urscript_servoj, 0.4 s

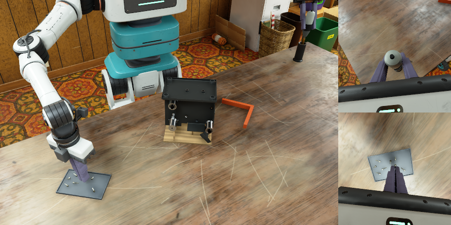R joints 73 43 -78 55 -96 85 -118, 567 -378 49, -4 8 -100, 78 63 2, 2. L joints 108 114 -92 46 110 -93 -87, 175 768 184, 54 -19 -82, -34 -94 0, 37. Torso joints 346. Base. Camera 1245 -359 798, -73 28 -63, 37 93 -1
servoj([1.2748, 0.7501, -1.3565, 0.9635, -1.6717, 1.4755, -2.0558]) # right
rq_move(252) # right
servoj([1.8884, 1.9943, -1.6124, 0.7993, 1.9158, -1.6244, -1.5109]) # left
rq_move(182) # left
set_torso([0.346])
set_base([0.000, 0.000, 0.0000])

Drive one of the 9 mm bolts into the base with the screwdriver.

servoj([1.3117, 0.7501, -1.2585, 0.9594, -1.4658, 1.6538, -1.9772]) # right
rq_move(255) # right
servoj([1.7592, 1.9591, -1.3467, 0.7877, 1.8582, -1.7477, -1.4403]) # left
rq_move(202) # left
set_base([0.000, 0.000, -0.0003])
